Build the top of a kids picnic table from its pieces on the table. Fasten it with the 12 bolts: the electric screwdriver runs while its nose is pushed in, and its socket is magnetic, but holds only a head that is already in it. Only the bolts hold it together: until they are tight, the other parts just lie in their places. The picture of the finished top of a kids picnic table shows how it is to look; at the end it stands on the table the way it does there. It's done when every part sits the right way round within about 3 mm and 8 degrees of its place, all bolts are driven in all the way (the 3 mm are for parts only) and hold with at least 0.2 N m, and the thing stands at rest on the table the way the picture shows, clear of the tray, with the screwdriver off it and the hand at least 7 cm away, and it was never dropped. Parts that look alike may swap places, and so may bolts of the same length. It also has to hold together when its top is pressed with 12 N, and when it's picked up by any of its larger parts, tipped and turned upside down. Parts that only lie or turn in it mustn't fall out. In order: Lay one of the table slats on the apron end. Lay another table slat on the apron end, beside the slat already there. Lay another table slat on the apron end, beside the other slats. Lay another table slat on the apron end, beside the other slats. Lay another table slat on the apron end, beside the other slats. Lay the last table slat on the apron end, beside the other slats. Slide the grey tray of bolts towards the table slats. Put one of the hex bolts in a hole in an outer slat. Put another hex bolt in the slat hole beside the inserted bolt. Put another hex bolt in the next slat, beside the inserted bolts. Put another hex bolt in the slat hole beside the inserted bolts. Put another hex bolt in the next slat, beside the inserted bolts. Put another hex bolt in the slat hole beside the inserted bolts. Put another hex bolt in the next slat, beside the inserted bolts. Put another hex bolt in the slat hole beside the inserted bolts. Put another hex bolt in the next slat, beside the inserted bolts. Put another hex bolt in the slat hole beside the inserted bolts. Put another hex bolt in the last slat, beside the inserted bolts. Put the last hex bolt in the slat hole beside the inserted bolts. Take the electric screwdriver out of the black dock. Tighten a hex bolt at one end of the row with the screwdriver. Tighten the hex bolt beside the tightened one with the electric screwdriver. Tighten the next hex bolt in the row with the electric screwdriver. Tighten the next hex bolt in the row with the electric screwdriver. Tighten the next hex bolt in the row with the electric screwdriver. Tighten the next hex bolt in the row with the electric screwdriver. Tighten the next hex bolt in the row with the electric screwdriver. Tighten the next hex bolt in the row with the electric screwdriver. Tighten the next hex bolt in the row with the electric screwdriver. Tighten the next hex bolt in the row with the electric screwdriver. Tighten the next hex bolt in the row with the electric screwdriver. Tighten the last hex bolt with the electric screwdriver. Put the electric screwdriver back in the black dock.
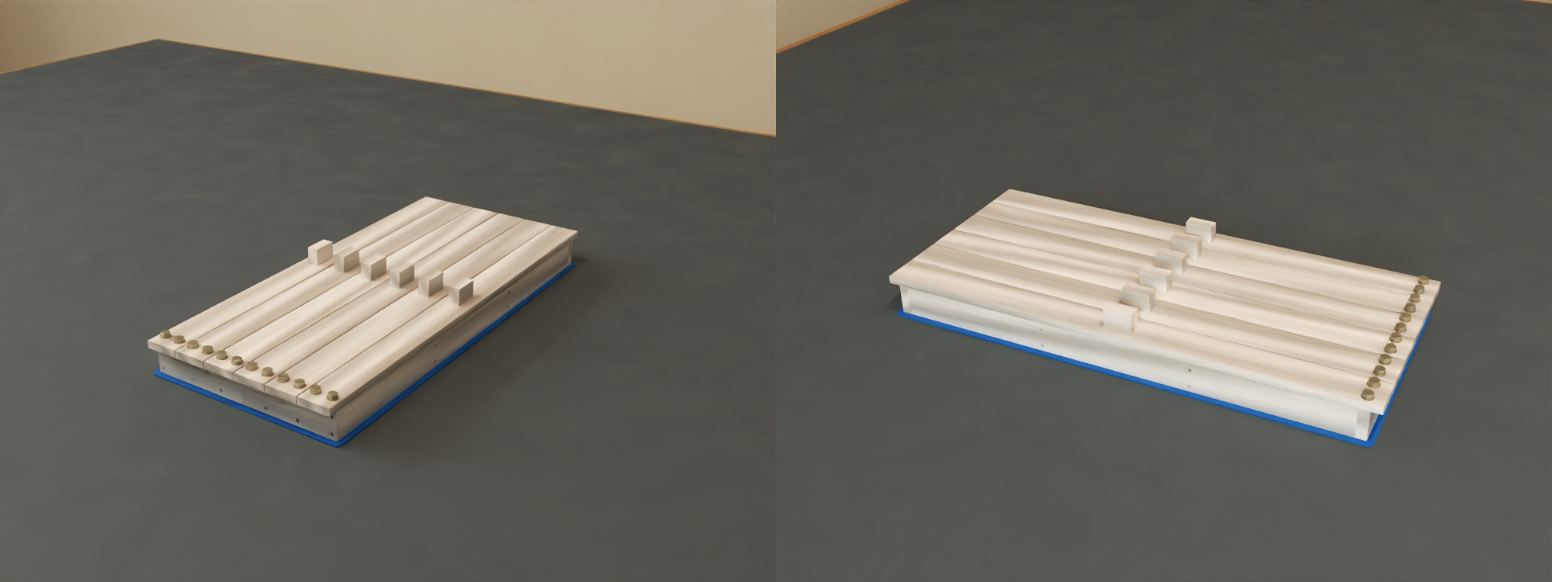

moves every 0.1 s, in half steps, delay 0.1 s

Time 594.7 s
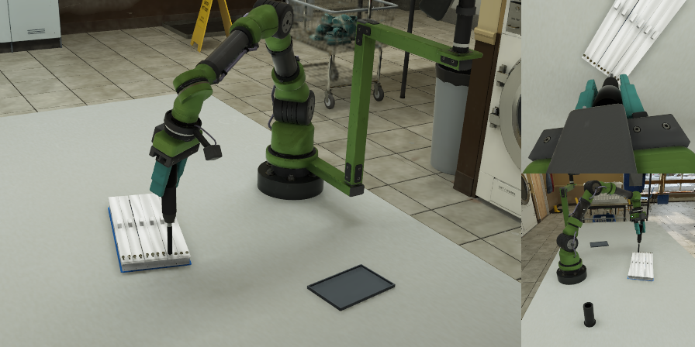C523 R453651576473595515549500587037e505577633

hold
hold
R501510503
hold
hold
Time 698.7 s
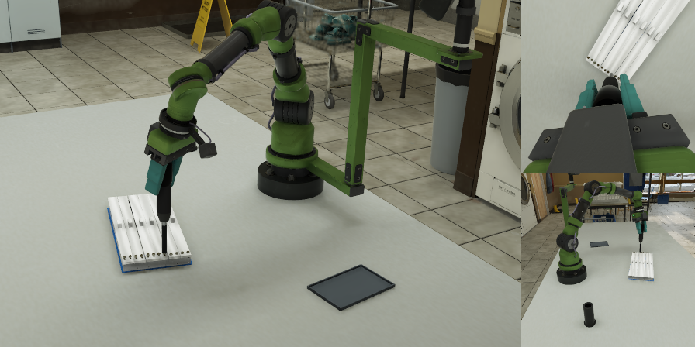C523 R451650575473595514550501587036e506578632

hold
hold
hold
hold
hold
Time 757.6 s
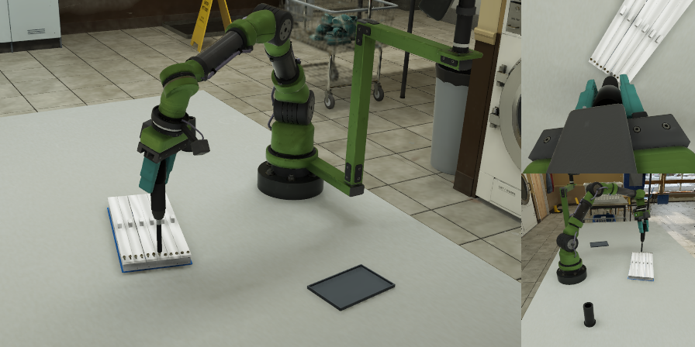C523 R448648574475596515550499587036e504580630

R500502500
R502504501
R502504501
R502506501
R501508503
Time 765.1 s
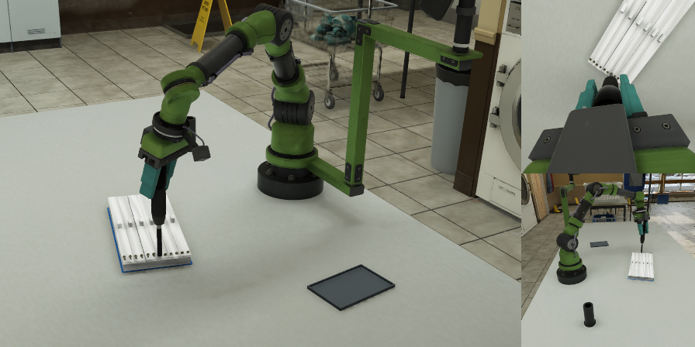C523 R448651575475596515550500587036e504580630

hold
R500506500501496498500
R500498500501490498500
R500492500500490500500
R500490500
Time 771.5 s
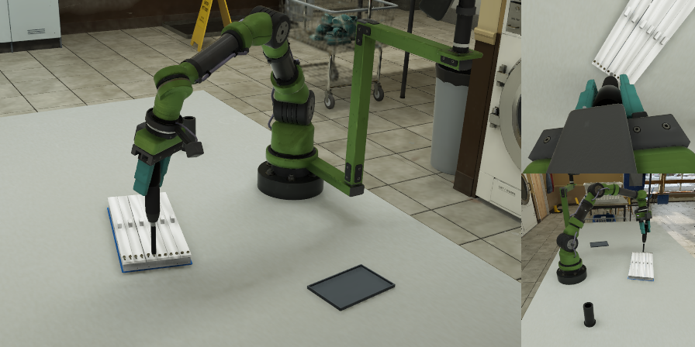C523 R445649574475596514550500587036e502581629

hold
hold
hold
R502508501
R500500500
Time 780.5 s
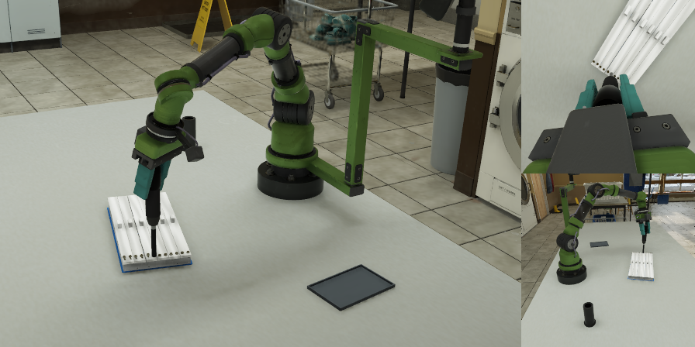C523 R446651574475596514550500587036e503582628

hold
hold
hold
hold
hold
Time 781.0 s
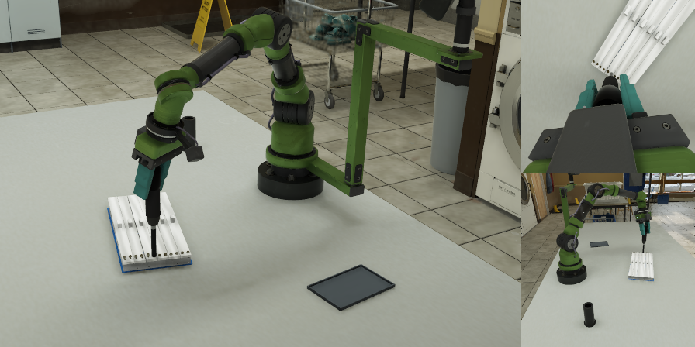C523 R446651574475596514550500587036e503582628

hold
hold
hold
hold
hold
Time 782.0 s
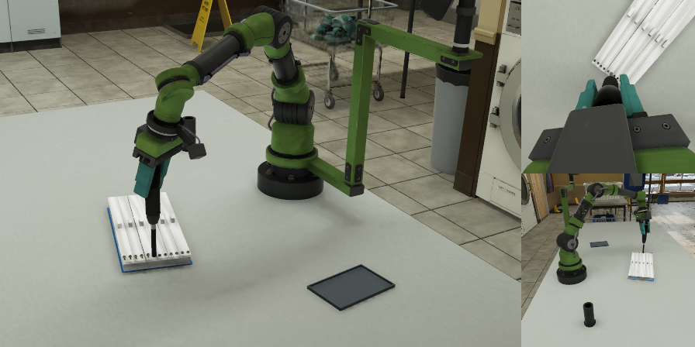C523 R445650573474596513545500589036e504581629

R500486500500502500500
R497486501500504500500
R491490499500506500500
R488492497500506500500
R488496497500506500500
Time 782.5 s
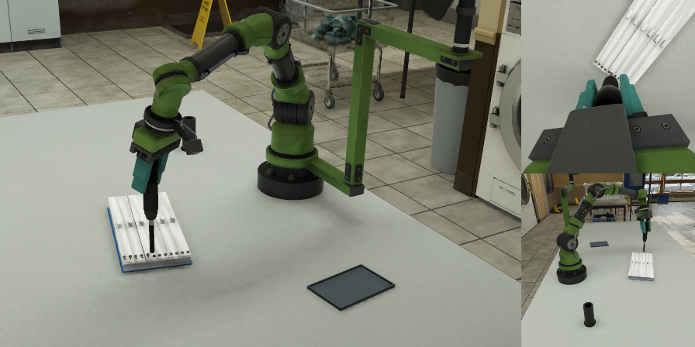C523 R444648573475596514548500588036e503582629

R489498498
hold
hold
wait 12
R501500498
R501504498
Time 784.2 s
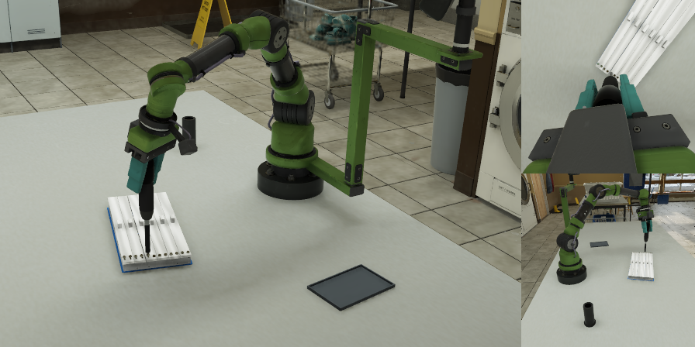C523 R443648573475596515550500587036e502583628

hold
R502504501
R502506501
R502506501
R502506501
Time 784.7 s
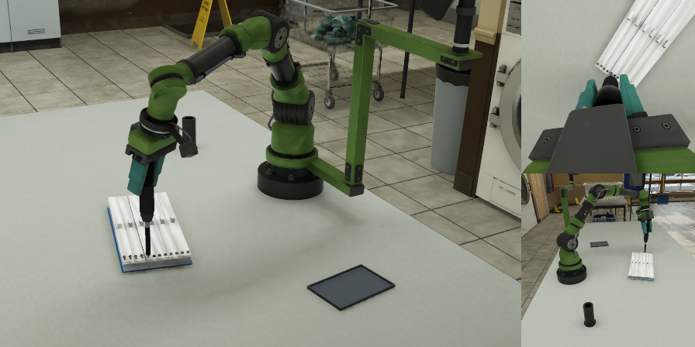C523 R443649573475596515550500587036e502583627

R501508503
hold
R500508500
hold
hold
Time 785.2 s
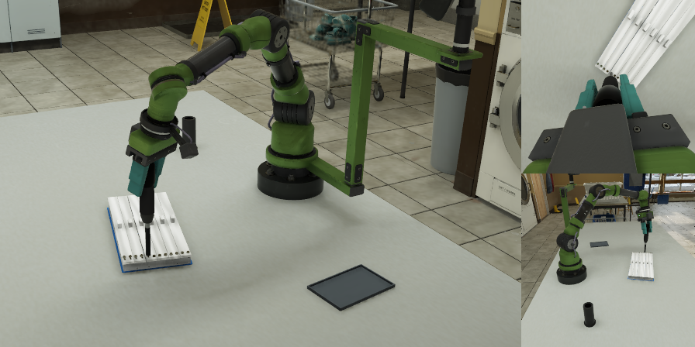C523 R443650573475596514550500587036e502583627

R501506503
hold
hold
hold
hold
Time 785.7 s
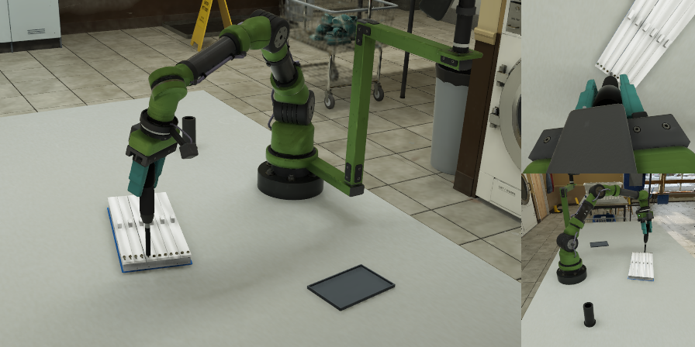C523 R443650573475596514550500587036e502583628

hold
hold
hold
hold
hold
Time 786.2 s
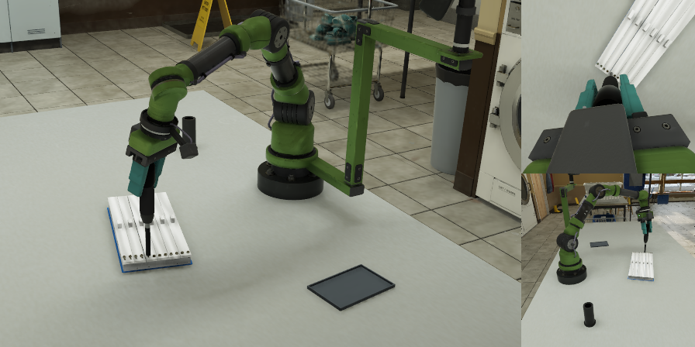C523 R443650573475596514550500587036e502583628

hold
hold
hold
hold
hold
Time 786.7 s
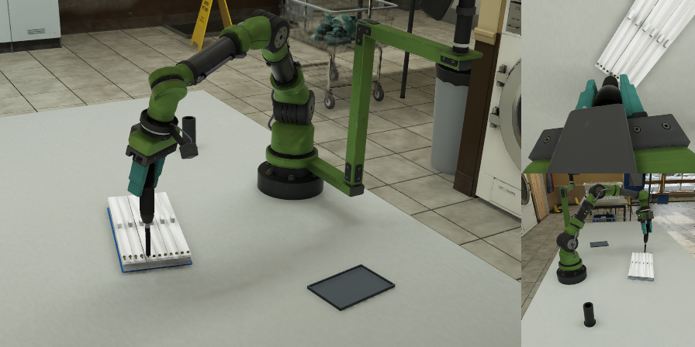C523 R443650573475596514550500587036e502583628

hold
hold
R500508500
R500510500
hold
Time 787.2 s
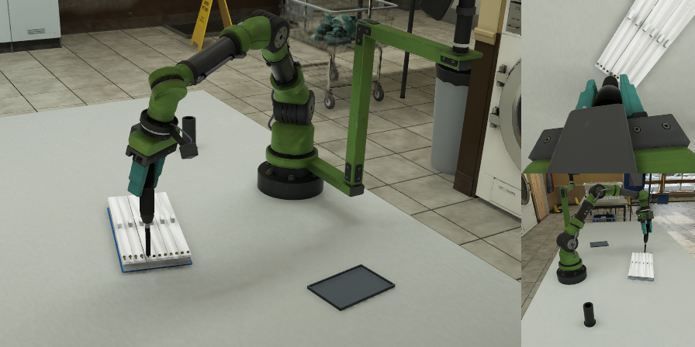C523 R443650573475596515550500587036e502583627

hold
R501510503
hold
hold
hold
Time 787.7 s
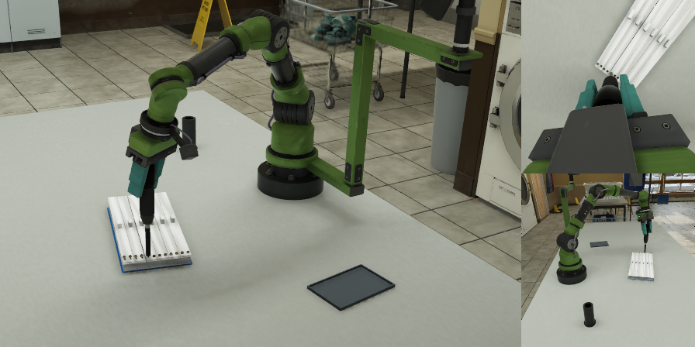C523 R443650573475596514550500587036e502583628

R500510500
hold
hold
R501510503
hold
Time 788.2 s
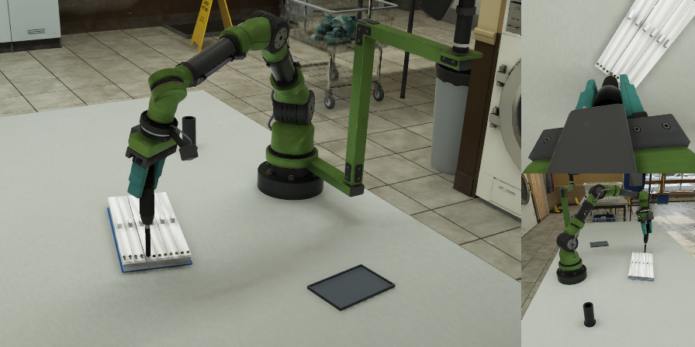C523 R443650573475596514550500587036e502583627

hold
hold
R500510500
hold
hold
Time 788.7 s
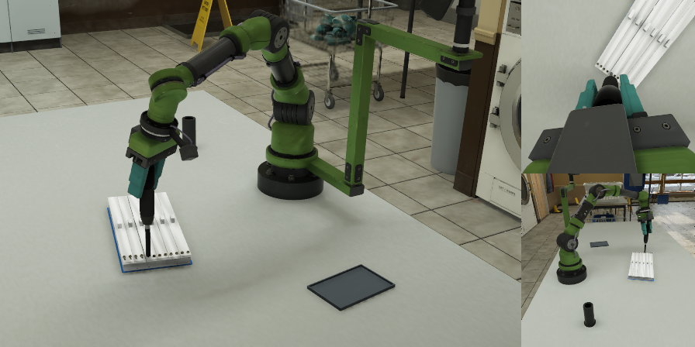C523 R443651573475596514550500587036e502583627

R501510503
hold
hold
hold
R502510501
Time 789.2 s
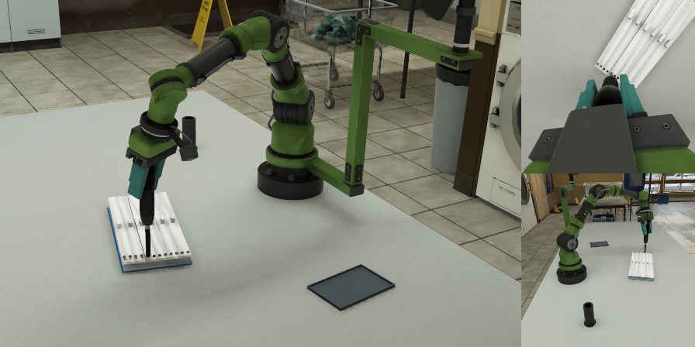C523 R443651573475596514550500587036e502583627

hold
hold
R499510502
hold
hold
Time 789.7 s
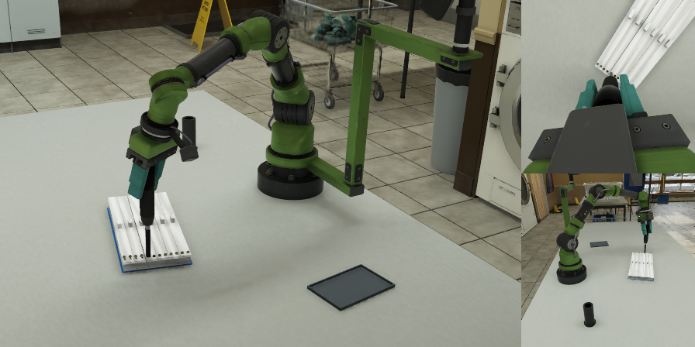C523 R443651573475596514550500587036e502583627

R502510501
hold
hold
hold
R501510503
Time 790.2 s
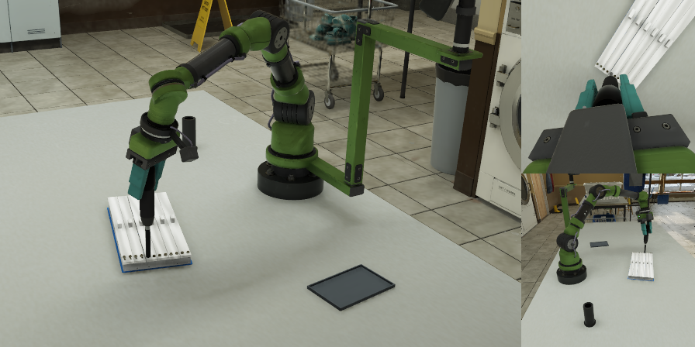C523 R443651573475596514550500587036e502583627

hold
hold
R500510500
hold
hold
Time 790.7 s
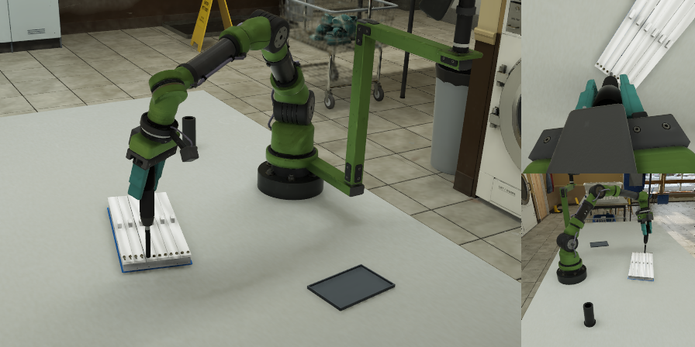C523 R443651573475596514549500587036e502583627

hold
hold
hold
hold
hold
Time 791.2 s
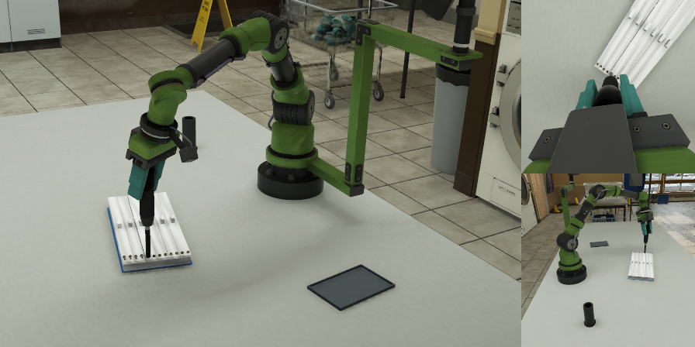C523 R443651573475596514550500587036e502583627

hold
hold
hold
hold
hold
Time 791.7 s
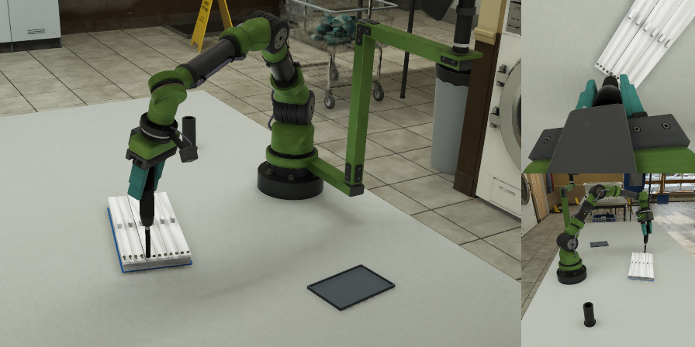C523 R443651573475596514550500587036e502583627

hold
hold
hold
hold
hold
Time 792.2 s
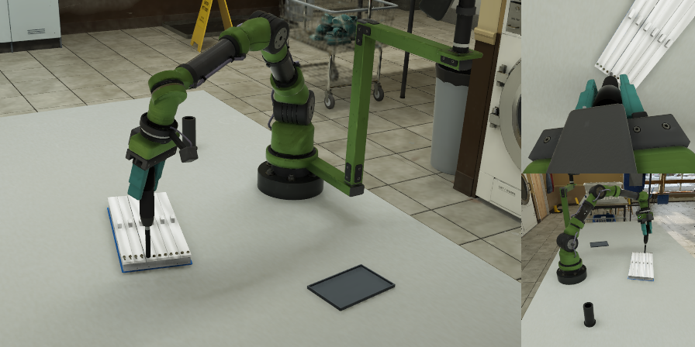C523 R443651573475596514550500587036e502583627

hold
hold
hold
hold
hold
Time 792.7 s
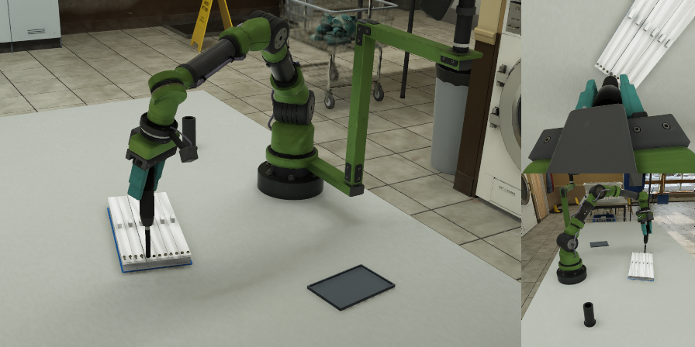C523 R443651573475596514550500587036e502583627

hold
hold
hold
hold
hold
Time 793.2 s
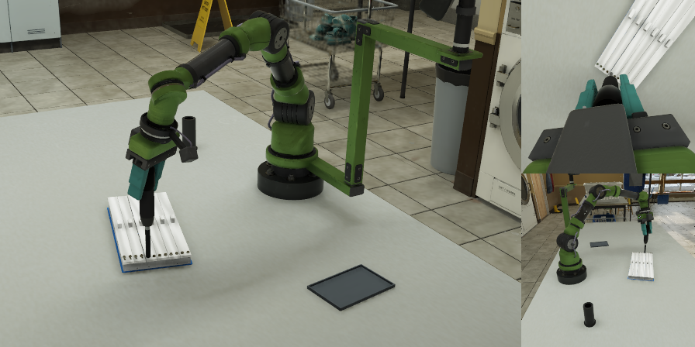C523 R443651573475596514550500587036e502583627

hold
hold
hold
hold
hold
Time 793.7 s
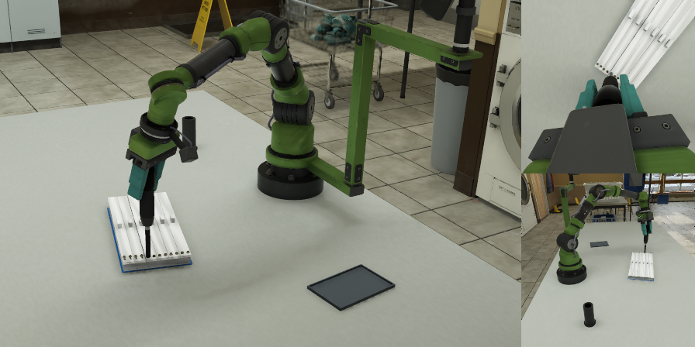C523 R443651573475596514550500587036e502583627

hold
hold
hold
hold
hold
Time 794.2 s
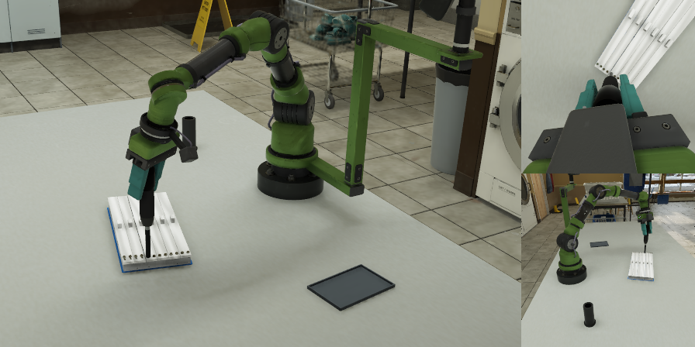C523 R443651573475596514550500587036e502583627

hold
hold
hold
hold
hold
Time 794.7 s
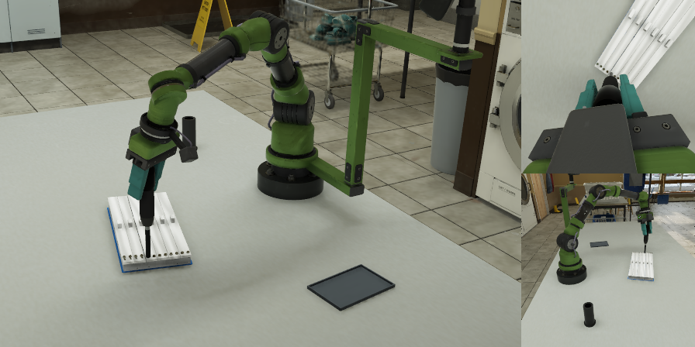C523 R443651573475596514550500587036e502583627

hold
hold
hold
hold
hold
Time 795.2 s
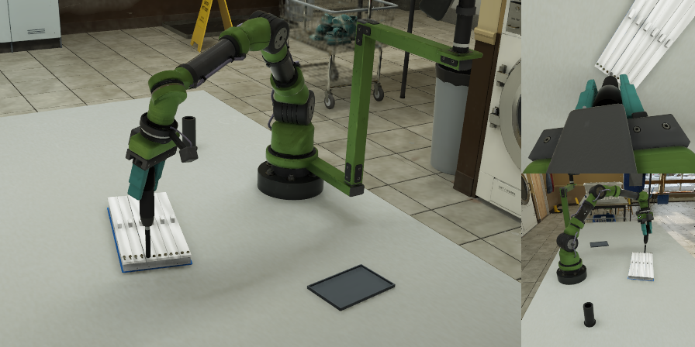C523 R443651573475596514550500587036e502583627

hold
hold
hold
hold
hold
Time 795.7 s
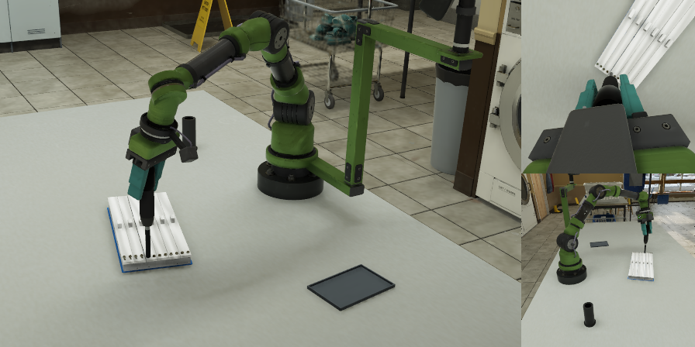C523 R443651573475596514550500587036e502583627

hold
hold
hold
hold
hold
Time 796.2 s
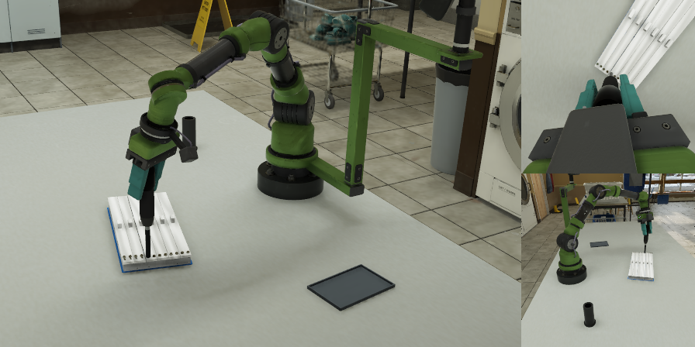C523 R443651573475596514550500587036e502583627

hold
hold
hold
hold
hold
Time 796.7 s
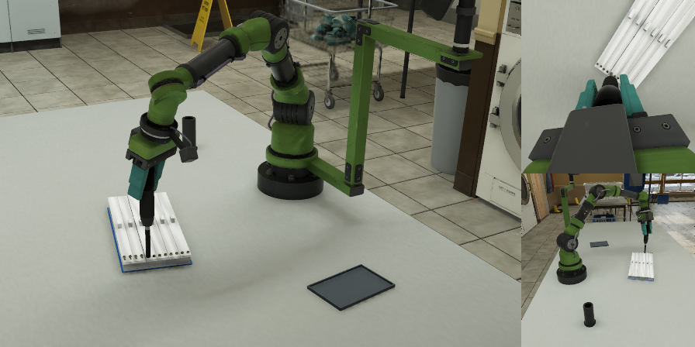C523 R443651573475596514550500587036e502583627

hold
hold
hold
hold
hold
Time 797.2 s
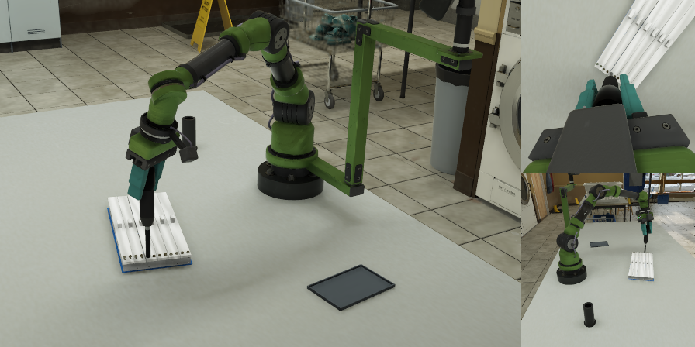C523 R443651573475596514550500587036e502583627

hold
hold
hold
hold
hold
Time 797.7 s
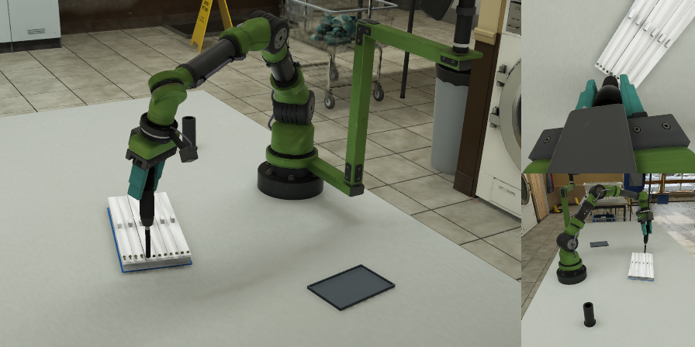C523 R443651573475596514550500587036e502583627

hold
hold
hold
hold
hold
